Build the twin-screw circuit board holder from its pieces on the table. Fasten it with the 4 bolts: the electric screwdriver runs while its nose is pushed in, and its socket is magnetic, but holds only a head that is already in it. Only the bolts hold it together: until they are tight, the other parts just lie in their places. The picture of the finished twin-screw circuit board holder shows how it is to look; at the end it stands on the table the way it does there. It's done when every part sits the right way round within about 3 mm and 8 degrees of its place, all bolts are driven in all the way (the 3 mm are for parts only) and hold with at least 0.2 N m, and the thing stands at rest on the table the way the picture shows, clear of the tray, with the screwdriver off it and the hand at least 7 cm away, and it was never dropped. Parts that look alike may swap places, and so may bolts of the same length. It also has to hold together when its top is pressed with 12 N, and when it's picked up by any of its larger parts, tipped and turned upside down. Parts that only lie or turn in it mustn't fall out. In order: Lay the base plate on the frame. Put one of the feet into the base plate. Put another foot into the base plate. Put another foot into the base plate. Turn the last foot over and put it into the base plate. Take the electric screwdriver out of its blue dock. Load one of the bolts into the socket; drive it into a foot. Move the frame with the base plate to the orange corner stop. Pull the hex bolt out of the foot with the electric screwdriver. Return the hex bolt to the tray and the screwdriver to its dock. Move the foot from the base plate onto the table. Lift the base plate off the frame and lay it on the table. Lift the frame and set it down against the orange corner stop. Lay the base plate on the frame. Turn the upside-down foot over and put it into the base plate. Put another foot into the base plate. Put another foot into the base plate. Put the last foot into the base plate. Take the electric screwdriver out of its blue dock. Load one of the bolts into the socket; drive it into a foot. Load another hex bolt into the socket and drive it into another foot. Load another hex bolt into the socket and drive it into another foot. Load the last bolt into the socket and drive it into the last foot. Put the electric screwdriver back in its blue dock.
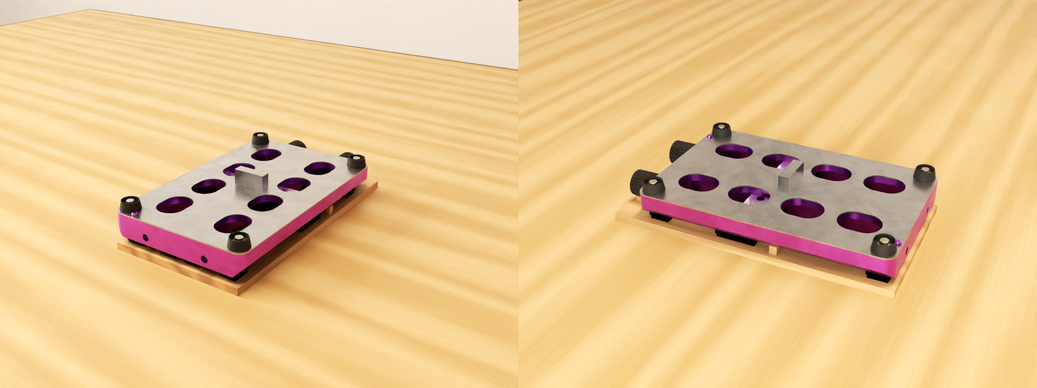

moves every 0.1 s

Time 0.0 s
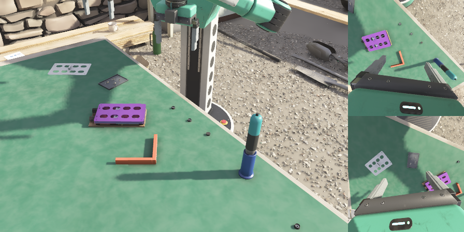C537 R423618584500600500590500457110e362603642 L502608490500600501591500458110e581592518

R501499501 L501499501
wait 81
R501496501 L501496501
R501489501e500490499 L501488501e498490500
R501480501e500481500 L501480501e498481500
R501475501e500477500 L501476502e499476500
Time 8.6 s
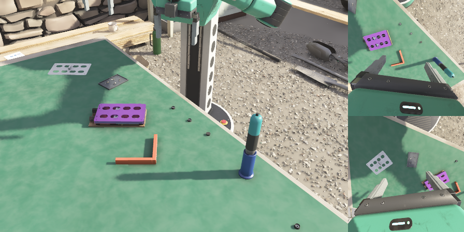C537 R423612584500600500590500457110e362598642 L502602489500600501591500458110e581588518

R501477501e501479500 L501478502e498478500
R501484501 L500483501
R500492501 L500492500
hold
hold
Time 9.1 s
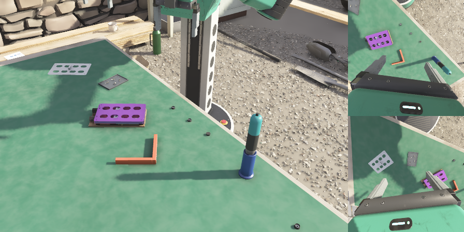C537 R422607584500600500590500457110e362592642 L501597489500600501591500458110e581581518

L501498502
hold
hold
B500501499
B503507495
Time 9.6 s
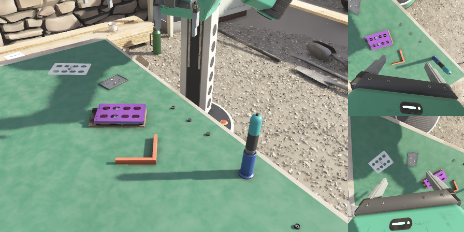C537 R423607584500600500590500457110e362592642 L501597489500600501590500457110e581581518

B506515488
B510525481
B513533475
B517541469
B520548463
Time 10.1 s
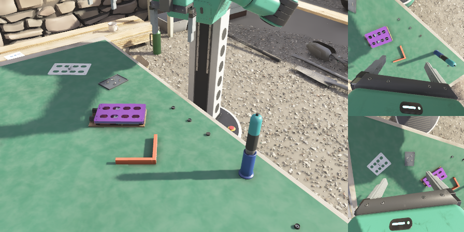C537 R428607580500600500586500449110e372592642 L498597479500600501586500450110e580581503

B523553458
B525558454
B526562451
B527564450
B528565449
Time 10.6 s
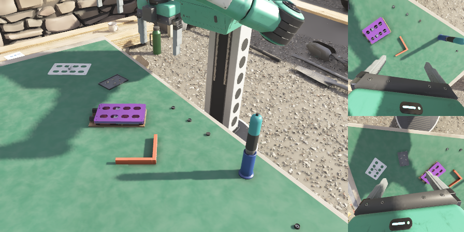C537 R438607571500600500576500435110e392592643 L489597459501600501576500435110e574581469

B528564450
B527562451
B525559454
B523555457
B521550461
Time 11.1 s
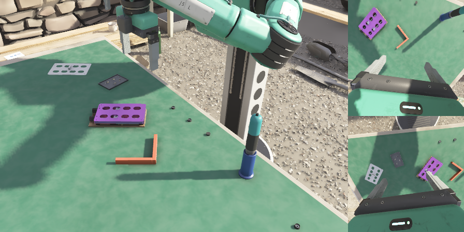C537 R445607560500600500564500423110e413592638 L477597441501600501564500423110e562581436

B518543466
B515535472
B511527479
B507519486
B503509493
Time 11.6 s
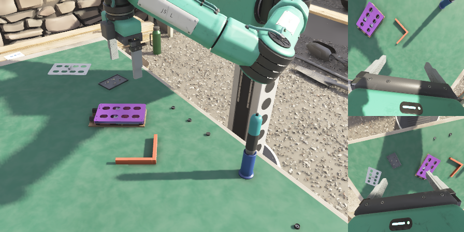C537 R448607554500600500557500418110e424592635 L470597433501600501558500418110e553581419

R501499502
hold
hold
hold
hold
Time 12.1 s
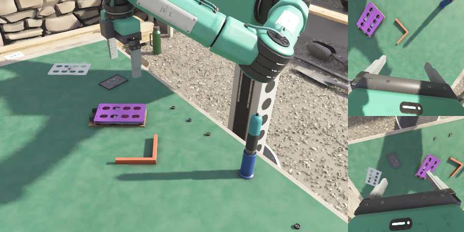C537 R448607554500600500557500418110e424592635 L469597433501600501557500418110e552581419

hold
hold
hold
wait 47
R498502503500503500460
R491508508500508500460e504495516
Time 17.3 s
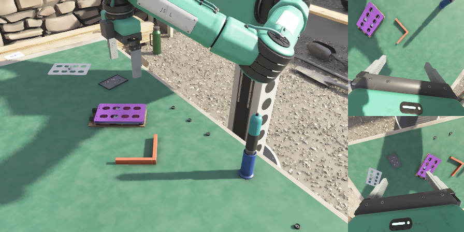C537 R447608555500600500555500416098e424592635 L469597433501600501557500418110e552581419

R483516514500515500460e508489531
R475522520500523500460e513485541 Le499499501
R469526524500528500461e516489542
R466530526500529501500
R466532525500530501500
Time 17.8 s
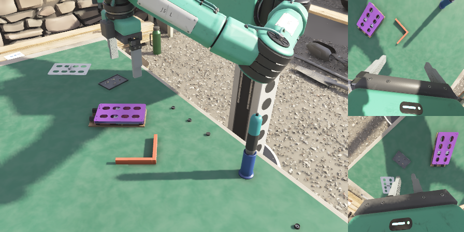C537 R432622566500600500513500401030e431588655 L469597433501600501557500418110e552582419

R465533525499530500500e515508528
R465533526500530500500
R465532526500530501500
R465532524500530501500
R464531523500530501500
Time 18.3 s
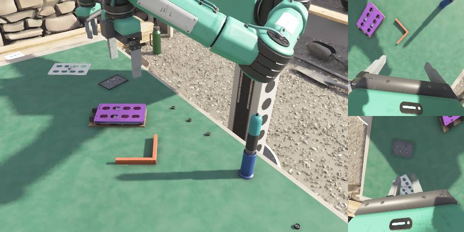C537 R412639579501600500458500409030e438593668 L469597433501600501557500418110e552581419

R464531523500530501500
R466531523500530501500
R467530523500530501500
R467529525500530501500
R466529525500530501500
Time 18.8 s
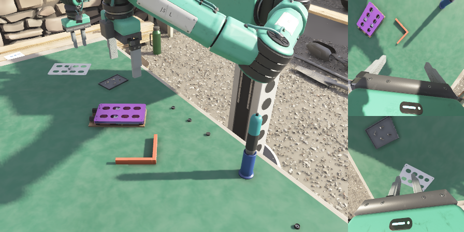C537 R393656592500600500416500445030e442596672 L469597433501600501557500418110e552581419

R465530525500530500500
R466532524500530500500
R467533522500529501500
R471533519500526501500
R477534516500521501500
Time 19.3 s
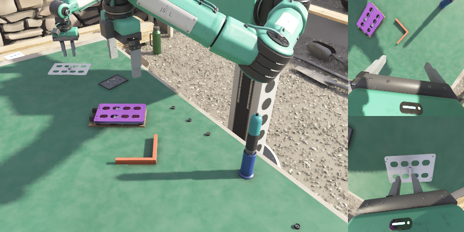C537 R376674605501600500400501494030e441601670 L469597433501600501557500418110e552581419

R485530511500514501500
R494523503
R500514499
R502506498
hold
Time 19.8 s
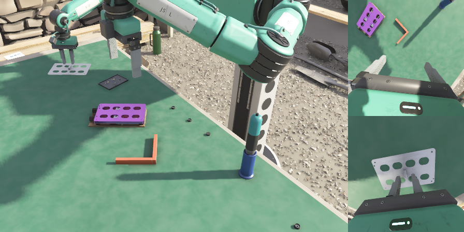C537 R373684606500600500400500502030e439604667 L469597433501600501557500418110e552581419

hold
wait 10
R501501499500500500496
R502508497
R502513496501501500500
R502513497
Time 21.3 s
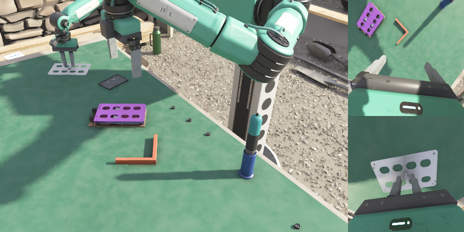C537 R373687605500600500400500503026e439606666 L469597433501600501557500418110e552581419

R502510500
R502505501
hold
hold
hold
R501498499500500500474
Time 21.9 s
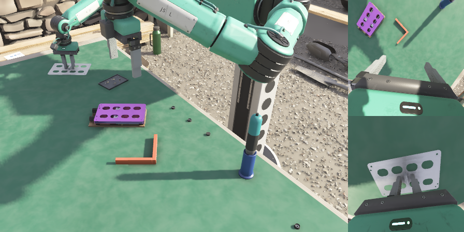C537 R373690605500600501400500503026e439607665 L469597433501600501557500418110e552581419

hold
hold
hold
hold
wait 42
R501494500 L506502498500501500460e504495498
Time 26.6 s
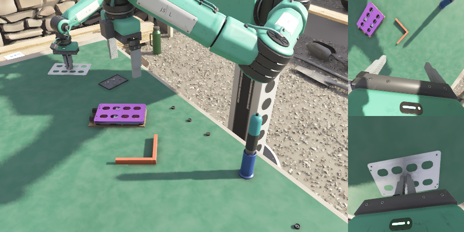C537 R373690605500600501400500503008e439607665 L469597433501600501557500418110e552581419

R501484500 L514507494499503499460e514493495
R503472498e501493504 L525513490498507498460e525491491
R506463495 L535519486497510496463e535488489
R510462489 L541522483497512495500e541483489
R519476481 L544527481498513494500e542484491
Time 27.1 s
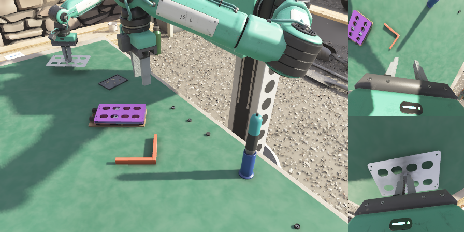C537 R375677603500600500400500503008e439603668 L483605428506600496546494411043e568576414

R524487475 L543526480498513494500e539489493
R527493473 L542527479498513494500
R528495474500499500500 L542528480498513493500
R527495473 L544529480498512493500e534512495
R525494472 L546529480498512493500
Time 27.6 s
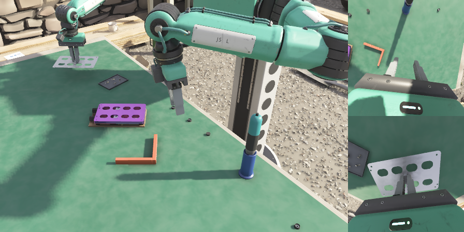C537 R388673589500600501400500502008e438602666 L505620417516598490522486403043e588576411

R525493472 L546528480499513493500
R526494473 L545527481499513493500
R528494473 L545527481499513493500
R528494474 L544526481499512493500
R528493473 L543527482499512492500e530508504
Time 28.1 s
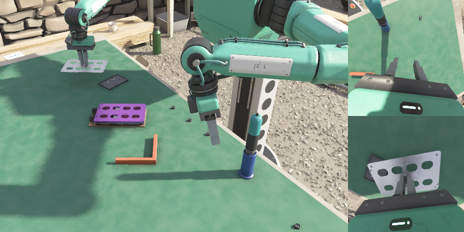C537 R402670575500600501400500502008e435604661 L528635407525596484497484401043e608583411

R527494472e491503482 L542527482499512492500
R526495473 L541527482500512492500
R526495473 L541528481500512492500
R527498474 L541530481500512491500
R526497474499499500500 L541528482500512491500
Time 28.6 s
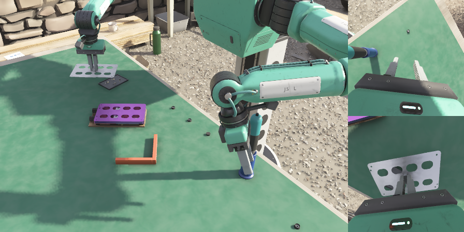C537 R416668560500600501400500502008e431606652 L550651397534591477473486405043e624587414

R525498474 L541526482501512492500
R526497473 L542526482501511492500
R528497472 L542527482501511491500
R529497472 L541528482501511491500
R528497473 L538527483501511491500
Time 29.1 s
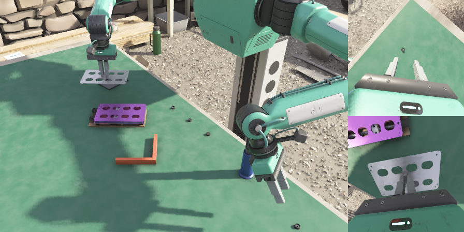C537 R430668545500600500400500502008e427610638 L572666387543586471452495413043e636591419

R526496474e493502468 L533528486501509492500
R525494473 L525531490501507494500
R526493473500499500500 L516531495501504497500
R527495473 L507524498
R524497476 L502515501
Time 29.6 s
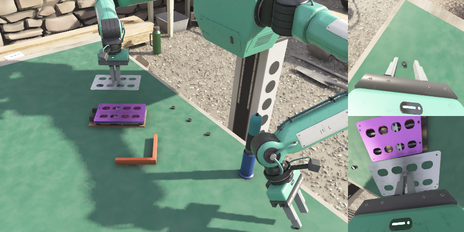C537 R444666530500600500400500501008e425612621 L584682382547582468443501418043e638593420

R517497483 L500505501499500500500
R511497490
hold
hold
R500499501
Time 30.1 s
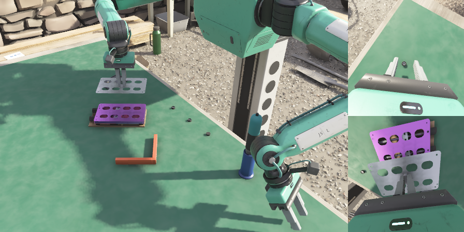C537 R449665525500600500400500501008e424613615 L584683382547582468443501418043e637594420

L500499501
hold
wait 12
R500500499
R499505492
R499511482
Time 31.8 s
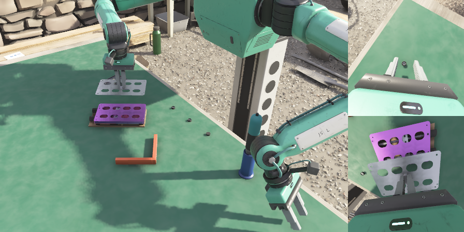C537 R449667522500600500400500501008e424613613 L584683382547582468443501418043e637594420

R499517470 L500499501
R500520464
R500522464
R500521472500500500500
R501518485
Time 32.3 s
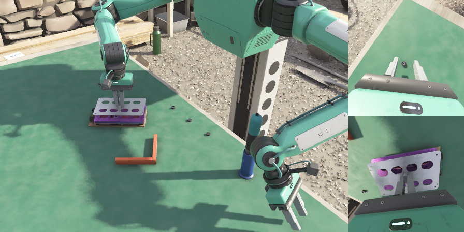C537 R449678505501600501400501501008e427619597 L583684382547582468443501418043e637594420

R501513496
R501506501
R500501502
hold
hold
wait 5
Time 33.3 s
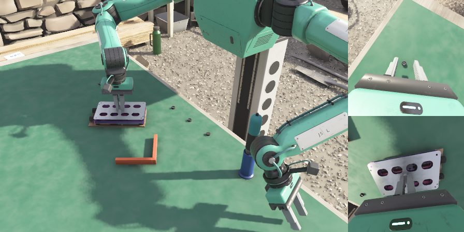C537 R449681505500600501400500501008e428621596 L584683382547582468443501418043e637594420

R500501500
R500503500500500501500
R500504501
R500503501
R500503501
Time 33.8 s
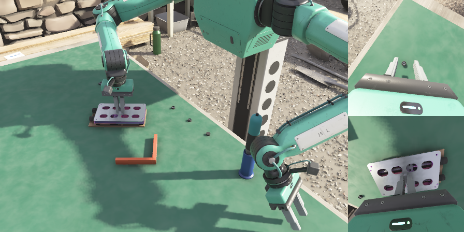C537 R449683505500600501400500501008e428622595 L584683382547582468443501418043e637594420

R500503501
hold
R500499501
hold
hold
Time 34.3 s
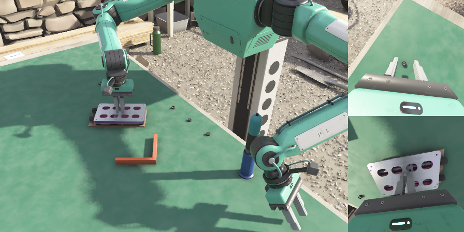C537 R449683505500600501400500501008e428622595 L584683382547582468443501418043e637594420

hold
hold
hold
hold
hold
hold
hold
hold
hold
hold
hold
R500499501500500500519
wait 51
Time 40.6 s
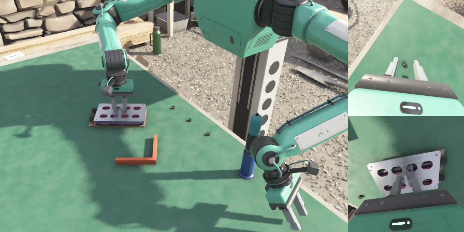C537 R449683505500600501400500501027e428622595 L584683382547582468443501418043e637594420

L500499501500500500482
L501500501
L502502502
L503503502
L503504501
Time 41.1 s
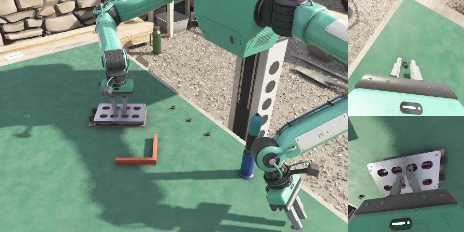C537 R449683505500600501400500501027e428622595 L584685382547582468443501418025e637594420

L503504500
L502504500
L501504500
L500505501
L500505501
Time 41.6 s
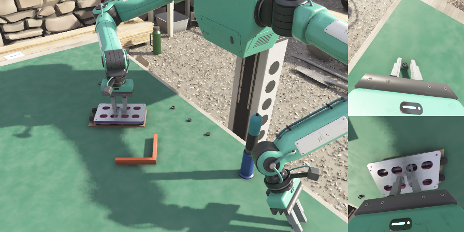C537 R449683505500600501400500501027e428622595 L585688382547582468442501418025e636594420

L500505502
L501504502
L501504502
L501503501
L500499501
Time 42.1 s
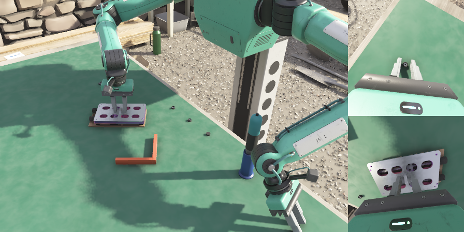C537 R449683505500600501400500501027e428621595 L585690382547582467443500418026e635595419

hold
hold
hold
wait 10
L501498501500500500494
L501497501
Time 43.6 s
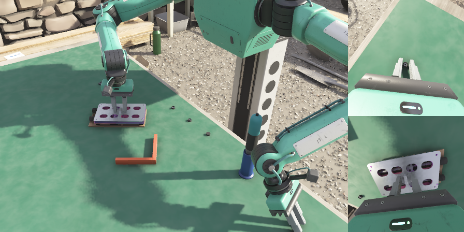C537 R449683505500600501400500501027e428622595 L585689382547582468443501418019e635595419

L500497501500500500494
hold
L500498501500500500495
hold
L501499501499500500495
hold
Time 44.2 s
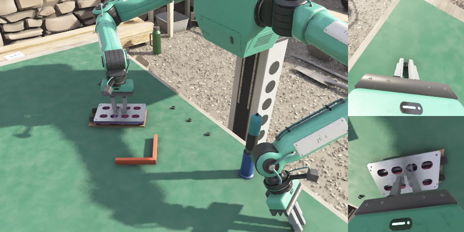C537 R449683505500600501400500501027e428622595 L585689382547582467443501418014e636595419

L500499501500500500500
hold
hold
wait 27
R500495501 L501493501
R500487502 L501482501
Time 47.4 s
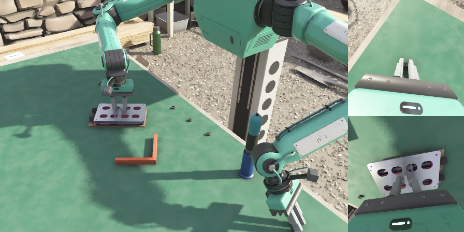C537 R449682505500600501400500501027e428621595 L585688382547582468442501418014e636595419

R508480505497499499518 L498471503500501500500
R522477509492497498500 L492463505502503501500
R534482513488495497500 L480468508505507501500
R542490515486494497500 L463482512508512501500
R546497516484493497500 L451494515509516502500
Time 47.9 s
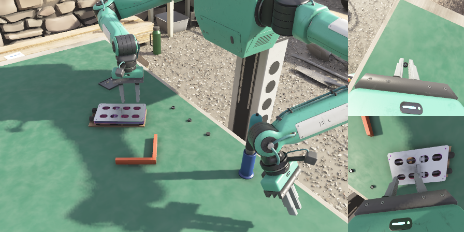C537 R461673509503599486400502494045e427621604 L576675385542585469434505425014e637593420

R546500515483493497500 L447498516510518502500
R547500516483493497500 L448498517510519503500e468499488
R549499516484493498500 L448498517509519503500
R548500515484494498500 L448499517508519504500
R546504515484494498500 L447500516508519504500
